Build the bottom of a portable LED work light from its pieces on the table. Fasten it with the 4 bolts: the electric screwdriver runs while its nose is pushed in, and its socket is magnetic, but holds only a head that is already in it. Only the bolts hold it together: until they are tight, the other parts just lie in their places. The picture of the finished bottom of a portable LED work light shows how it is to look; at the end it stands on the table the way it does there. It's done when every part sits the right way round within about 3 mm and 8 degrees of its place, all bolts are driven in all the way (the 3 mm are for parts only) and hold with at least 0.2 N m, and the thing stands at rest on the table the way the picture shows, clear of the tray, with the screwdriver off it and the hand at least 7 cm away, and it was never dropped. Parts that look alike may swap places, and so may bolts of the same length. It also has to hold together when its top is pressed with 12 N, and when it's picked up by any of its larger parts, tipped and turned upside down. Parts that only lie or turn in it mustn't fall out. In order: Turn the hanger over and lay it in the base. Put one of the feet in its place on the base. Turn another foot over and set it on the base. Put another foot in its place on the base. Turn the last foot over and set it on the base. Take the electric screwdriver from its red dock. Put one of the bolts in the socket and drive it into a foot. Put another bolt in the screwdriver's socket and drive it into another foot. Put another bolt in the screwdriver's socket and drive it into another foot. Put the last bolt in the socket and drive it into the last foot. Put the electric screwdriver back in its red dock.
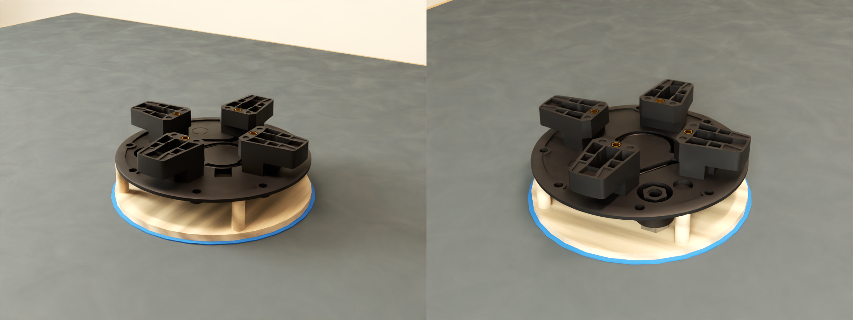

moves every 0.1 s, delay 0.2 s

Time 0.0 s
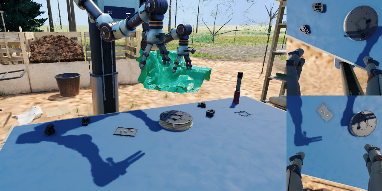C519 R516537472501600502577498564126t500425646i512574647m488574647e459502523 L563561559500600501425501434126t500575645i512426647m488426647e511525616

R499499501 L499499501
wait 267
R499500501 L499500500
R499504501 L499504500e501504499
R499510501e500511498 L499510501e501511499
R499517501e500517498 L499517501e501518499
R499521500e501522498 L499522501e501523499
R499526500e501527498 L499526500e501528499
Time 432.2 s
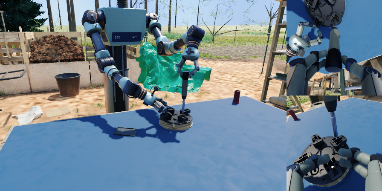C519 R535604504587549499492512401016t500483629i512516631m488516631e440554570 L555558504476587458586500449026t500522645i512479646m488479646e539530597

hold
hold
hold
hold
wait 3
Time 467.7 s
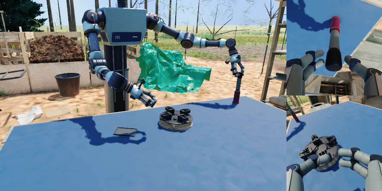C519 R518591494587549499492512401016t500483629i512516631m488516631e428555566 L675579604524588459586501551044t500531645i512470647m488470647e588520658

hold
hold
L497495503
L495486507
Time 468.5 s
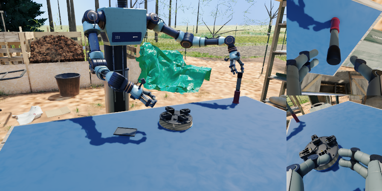C519 R518591494587549499492512401016t500483629i512516631m488516631e428555566 L673573607524588459586501552069t500544645i512457647m488457646e588520664

L494483507500501500500
L497492503
L498497501
hold
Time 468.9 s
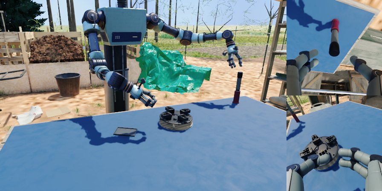C519 R518591494587549499492512401016t500483629i512516631m488516631e428555566 L671564611524588459586500551069t500544645i512457647m488457646e589516675

hold
hold
hold
hold
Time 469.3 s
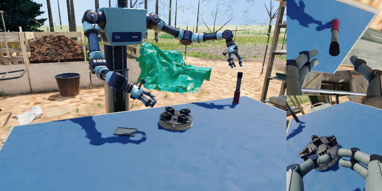C519 R518591494587549499492512401016t500483629i512516631m488516631e428555566 L671564611524588459586501551069t500544645i512457647m488457646e589516675

hold
hold
hold
hold
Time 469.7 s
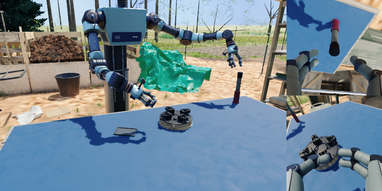C519 R518591494587550499492512401016t500483629i512516631m488516631e428555566 L671564611524588459586501551069t500544645i512457647m488457646e589516675

hold
hold
hold
hold
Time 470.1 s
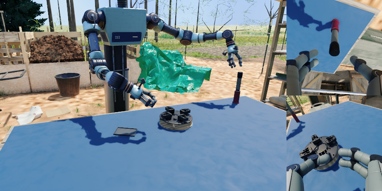C519 R518591494587549499492512401016t500483629i512516631m488516631e428555566 L671564611524588459586501551069t500544645i512457647m488457646e589516675

done
